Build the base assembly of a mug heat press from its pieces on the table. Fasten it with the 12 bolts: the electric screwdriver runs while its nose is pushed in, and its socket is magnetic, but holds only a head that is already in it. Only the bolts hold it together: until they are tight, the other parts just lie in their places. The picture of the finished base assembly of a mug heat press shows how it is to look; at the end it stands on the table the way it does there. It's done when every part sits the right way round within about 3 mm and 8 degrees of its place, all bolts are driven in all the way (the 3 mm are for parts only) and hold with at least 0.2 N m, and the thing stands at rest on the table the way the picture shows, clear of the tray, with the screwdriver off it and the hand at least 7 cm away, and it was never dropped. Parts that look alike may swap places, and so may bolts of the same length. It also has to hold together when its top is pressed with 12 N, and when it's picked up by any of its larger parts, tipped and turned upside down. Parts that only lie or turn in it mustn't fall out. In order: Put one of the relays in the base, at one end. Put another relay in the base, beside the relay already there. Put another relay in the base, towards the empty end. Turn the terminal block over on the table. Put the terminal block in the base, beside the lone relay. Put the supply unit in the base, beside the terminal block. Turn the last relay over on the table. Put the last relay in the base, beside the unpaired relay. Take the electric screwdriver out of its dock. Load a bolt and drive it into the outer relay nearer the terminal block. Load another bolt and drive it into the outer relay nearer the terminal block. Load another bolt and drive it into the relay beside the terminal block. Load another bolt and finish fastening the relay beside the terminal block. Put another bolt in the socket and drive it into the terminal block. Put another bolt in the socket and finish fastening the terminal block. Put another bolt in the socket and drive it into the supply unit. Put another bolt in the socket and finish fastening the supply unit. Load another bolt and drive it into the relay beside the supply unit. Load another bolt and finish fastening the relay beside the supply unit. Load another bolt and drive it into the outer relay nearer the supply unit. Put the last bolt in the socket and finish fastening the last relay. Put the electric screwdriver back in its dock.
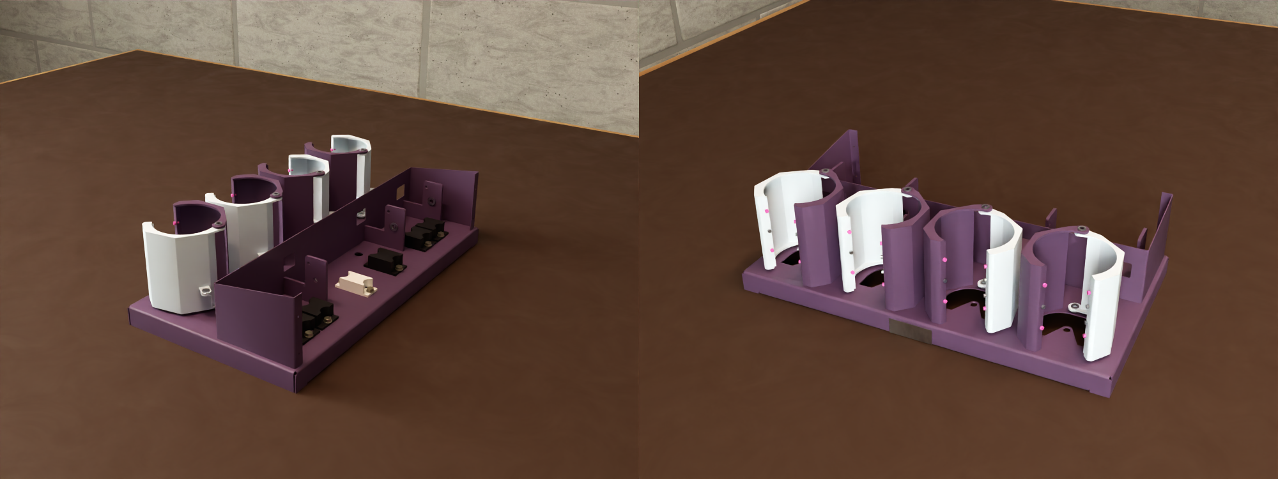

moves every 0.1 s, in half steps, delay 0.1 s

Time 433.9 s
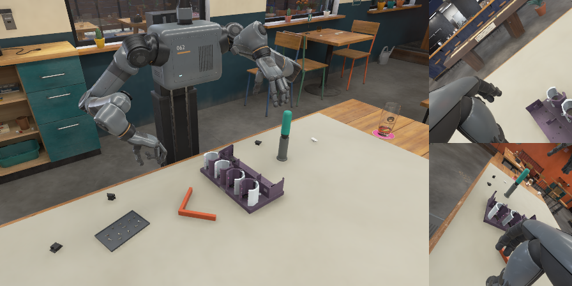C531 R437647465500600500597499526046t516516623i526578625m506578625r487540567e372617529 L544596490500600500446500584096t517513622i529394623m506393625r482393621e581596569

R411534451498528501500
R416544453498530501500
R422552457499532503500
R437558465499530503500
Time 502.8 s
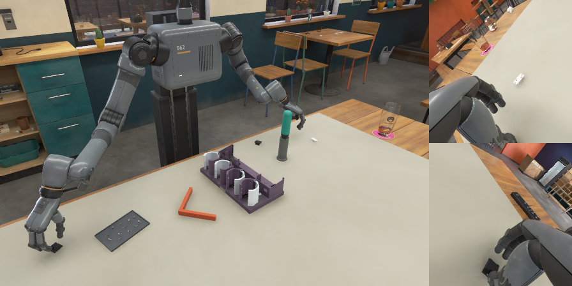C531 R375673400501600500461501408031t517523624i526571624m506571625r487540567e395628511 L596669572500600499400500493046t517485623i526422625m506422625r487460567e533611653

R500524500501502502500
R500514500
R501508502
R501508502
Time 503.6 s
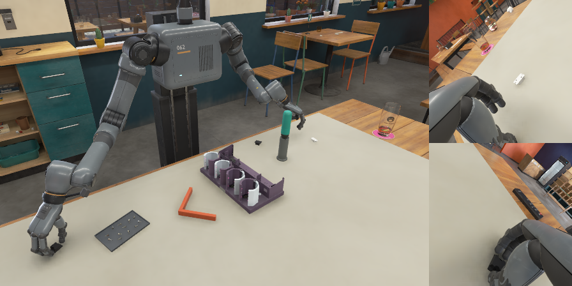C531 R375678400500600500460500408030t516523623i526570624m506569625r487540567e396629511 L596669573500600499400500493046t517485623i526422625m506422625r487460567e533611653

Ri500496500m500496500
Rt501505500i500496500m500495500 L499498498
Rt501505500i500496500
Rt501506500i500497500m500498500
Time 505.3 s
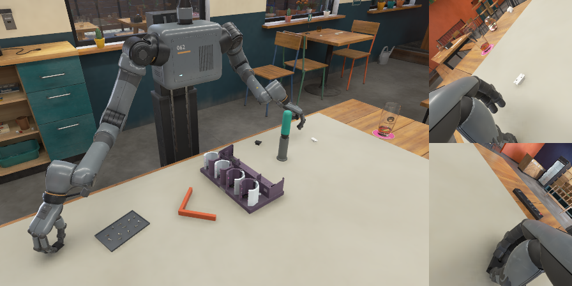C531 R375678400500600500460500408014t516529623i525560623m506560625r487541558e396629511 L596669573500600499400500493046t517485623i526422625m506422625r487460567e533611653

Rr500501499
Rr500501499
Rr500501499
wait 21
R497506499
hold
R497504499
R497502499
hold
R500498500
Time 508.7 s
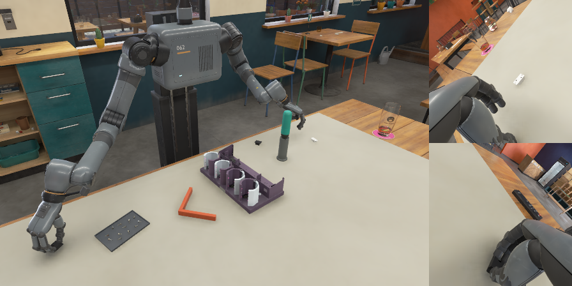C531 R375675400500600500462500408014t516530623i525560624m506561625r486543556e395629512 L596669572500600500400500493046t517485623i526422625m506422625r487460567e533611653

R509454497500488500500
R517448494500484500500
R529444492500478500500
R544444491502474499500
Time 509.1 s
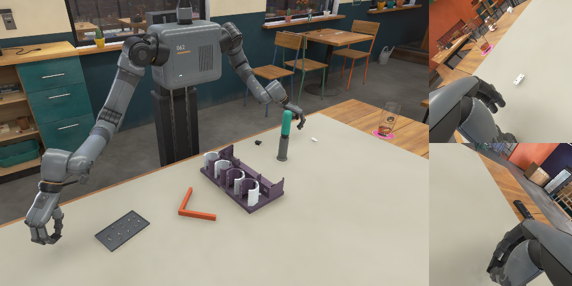C531 R378665399499600500471499404014t516530623i525560624m506561625r486543556e393627512 L596669572500600500400500493046t517485623i526422625m506422625r487460567e533611653

R561448487502470499500
R574454483499468498500
R587466482499466498500
R595474482500466500500
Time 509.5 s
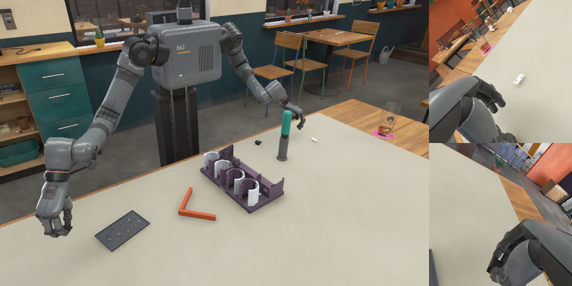C531 R395654395500600500497500400014t516530623i525560624m506561625r486543556e392625507 L596669572500600499400500493046t517485623i526422625m506422625r487460567e533611653

R600478482500464500500
R603484485502464499500
R604488489501464497500
R603490492499464498500
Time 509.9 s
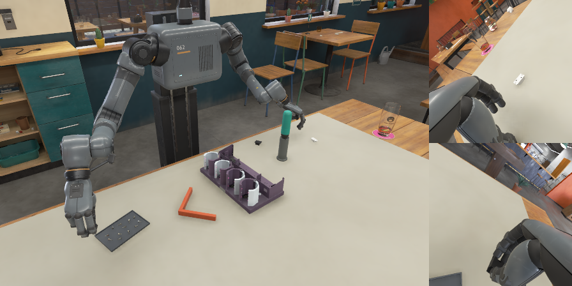C531 R414651392499600500520500402014t516530623i525560624m506561625r486543556e394624502 L596669572500600499400500493046t517485623i526422625m506422625r487460567e533611653

R604492495500464500500
R606492499500464500500
R605494504499464498500
R604494508499464498500
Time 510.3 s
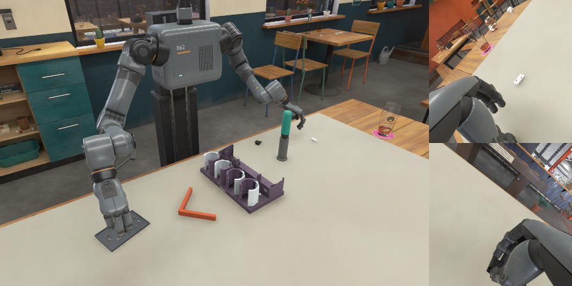C531 R437649391499600500546500411014t516530623i525560624m506561625r486543556e400622496 L596669572500600500400500493046t517485623i526422625m506422625r487460567e533611653

R605490514500464500500
R604490519500462500500
R602492526501462497500
R602494532501464497500
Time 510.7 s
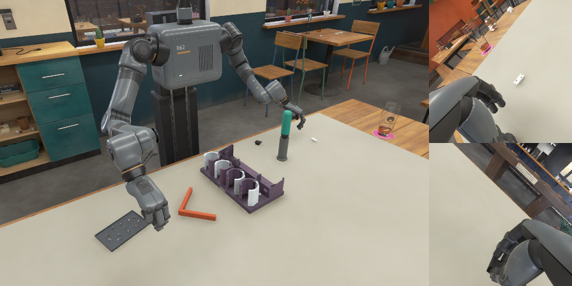C531 R460647395499600500569500428014t516530623i525560624m506561625r486543556e406621490 L596669572500600500400500493046t517485623i526422625m506422625r487460567e533611653

R600494537500464500500
R595496541500464500500
R592496546499464498500
R592496553501462497500
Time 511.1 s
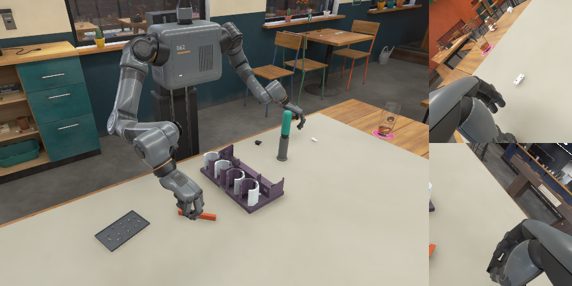C531 R482646403499600500586500449014t516530623i525560624m506561625r486543556e413620487 L596669572500600500400500493046t517485623i526422625m506422625r487460567e533611653

R590496558500462500500
R587496561500464500500
R583496567502464499500
R579496570502464499500
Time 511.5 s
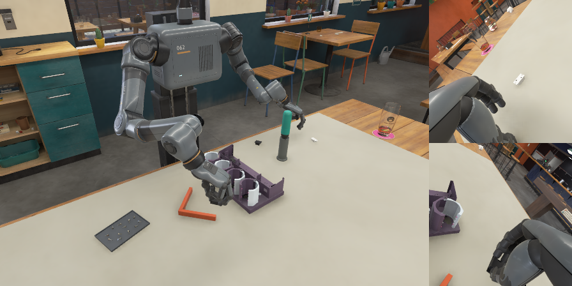C531 R501646416499600500597501475014t516530623i525560624m506561625r486543556e420620485 L596669572500600500400500493046t517485623i526422625m506422625r487460567e533611653

R579496574499464498500
R578498577499464498500
R572502579500464500500
R568502580502464499500
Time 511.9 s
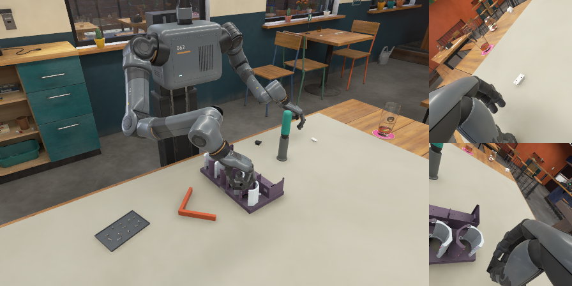C531 R520645435500600499600500506014t516530623i525560624m506561625r486543556e430619485 L596669572500600500400500493046t517485623i526422625m506422625r487460567e533611653

R566506581502464499500
R565510583500464500500
R561516583500464500500
R556524582500464500500
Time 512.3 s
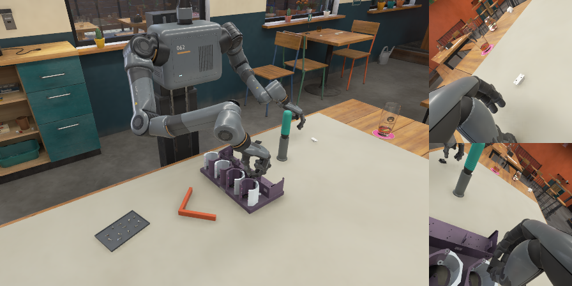C531 R533647451500600499595501530014t516530623i525560624m506561625r486543556e436619485 L596669572500600500400500493046t517485623i526422625m506422625r487460567e533611653

R548540572500464500500
R539550558502466499500
R528554543502470499500
R519550529499476498500
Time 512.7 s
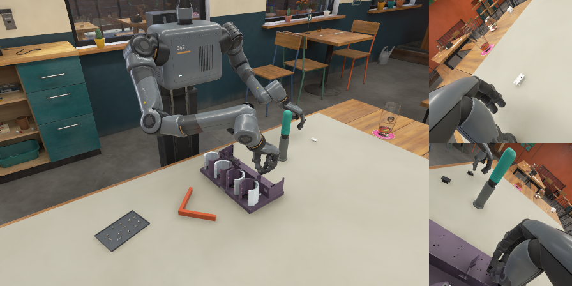C531 R543656465499600500584501554014t516530623i525560624m506561625r486543556e444619487 L596669572500600499400500493046t517485623i526422625m506422625r487460567e533611653

R510538516499484498500
R503526508500490500500
R501512502
R500504500
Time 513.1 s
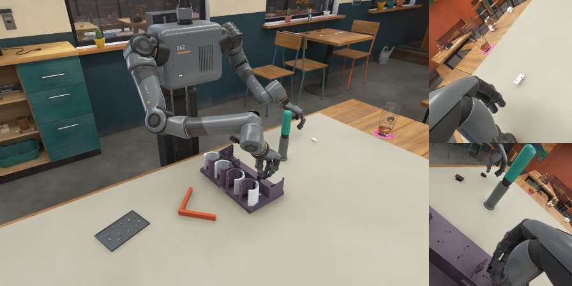C531 R545664468500600499578501563014t516530623i525560624m506561625r486543556e448618488 L596669572500600499400500493046t517485623i526422625m506422625r487460567e533611653

hold
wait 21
R500502500
R501508502500502500500
R503518503500504500500
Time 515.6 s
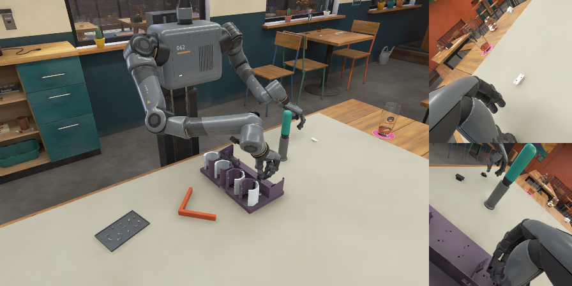C531 R545664468500600499578501563014t516530623i525560624m506561625r486543556e448618488 L596669572500600499400500493046t517485623i526422625m506422625r487460567e533611653

R503528503500504500500e498502501
R503530503500504500500
R502526499e497500497
R502520499
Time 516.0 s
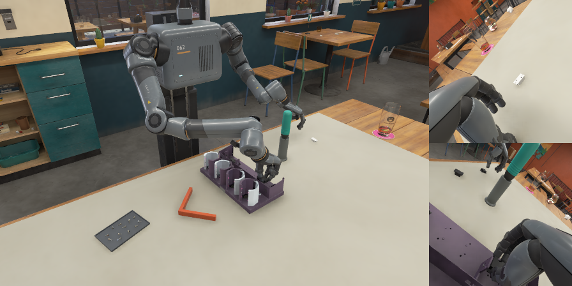C531 R545669469499600500580501560014t516530623i525560624m506561625r486543556e448619489 L596669572500600499400500493046t517485623i526422625m506422625r487460567e533611653

R499512498
R500506500
R500504500
R502502499
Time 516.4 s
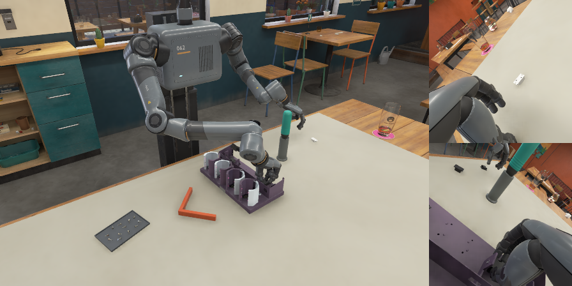C531 R546673469500600500580501560014t516530623i525560624m506561625r486543556e448619489 L596669572500600499400500493046t517485623i526422625m506422625r487460567e533611653

R501502502
hold
R498502501
hold
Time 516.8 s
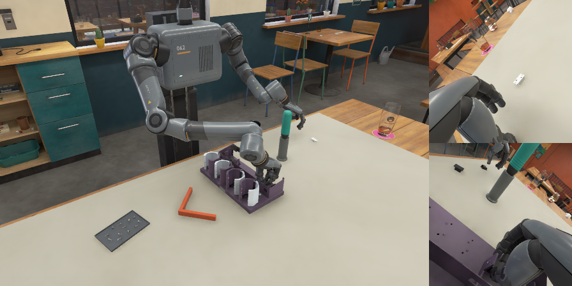C531 R546673469500600499580501560014t516530623i525560624m506561625r486543556e448619489 L596669572500600499400500493046t517485623i526422625m506422625r487460567e533611653

R497500499
hold
R500500500
hold
R500502500
hold
R498502501
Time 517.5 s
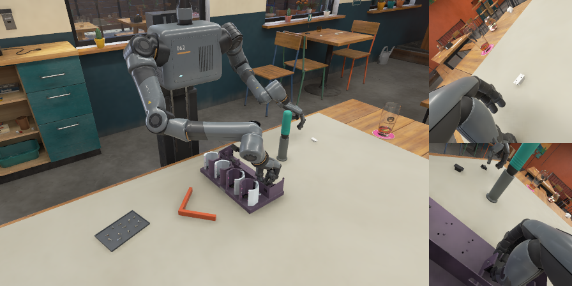C531 R546673469500600499580501560014t516531623i525560624m506561625r486543556e448619489 L596669572500600499400500493046t517485623i526422625m506422625r487460567e533611653

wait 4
Rt502507498i500498499m500496498r500500501
Rt501503500i500501500m500499499r500499505
R500502500t501499500i500503500m500502499r500496507
Rt501498501i500504501m500503500r500497507
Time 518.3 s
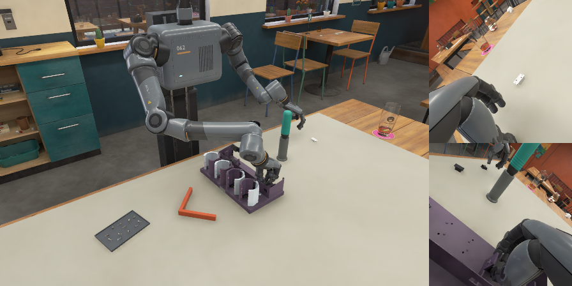C531 R546673469500600499580501560014t516531623i525561624m506562625r487542559e448619489 L596669572500600499400500493046t517485623i526422625m506422625r487460567e533611653

R501500502t501496500i500505501m500504500r500500506
Ri500503500r500501504
Rt501496500i500502500
R503500501
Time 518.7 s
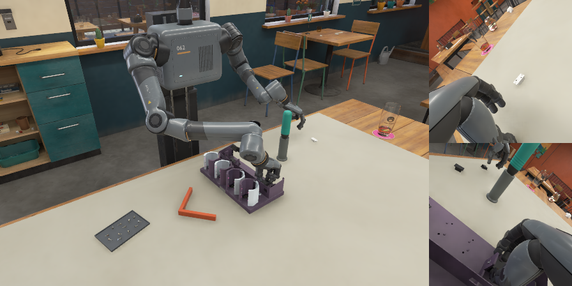C531 R546673469499600499580501560021t517528623i525565624m506566625r487540567e448619489 L596669572500600499400500493046t517485623i526422625m506422625r487460567e533611653

hold
hold
R500498500
R500496500
R500490500t500501500
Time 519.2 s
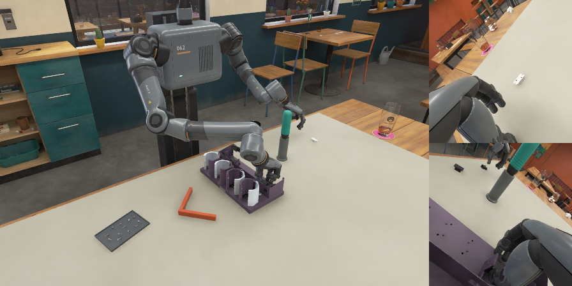C531 R546673469500600500580501560024t517526623i525566625m506566625r487540567e449619489 L596669572500600499400500493046t517485623i526422625m506422625r487460567e533611653

R500482500
R500474500
R500468500
R500466500
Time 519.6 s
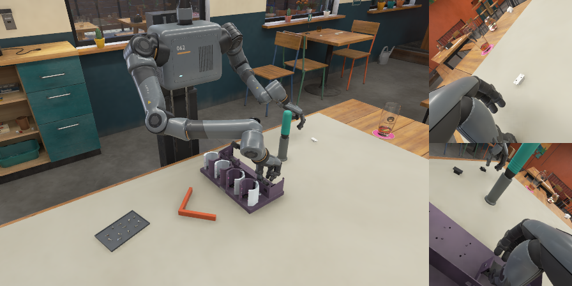C531 R546670469500600499580501560023t517527623i525566625m506566625r487540567e448619488 L596669572500600499400500493046t517485623i526422625m506422625r487460567e533611653

R500468500
R500476500
R499484498
R500492500
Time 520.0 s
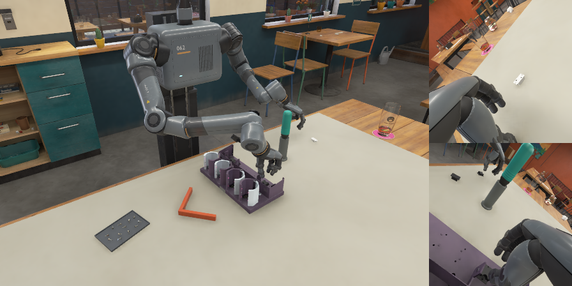C531 R546663469500600499580501560023t517527623i525566625m506566625r487540567e447618487 L596669572500600499400500493046t517485623i526422625m506422625r487460567e533611653

hold
R500500500
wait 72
Lt500503501i500496501m500505498
Lt500511501i501487501m500520488
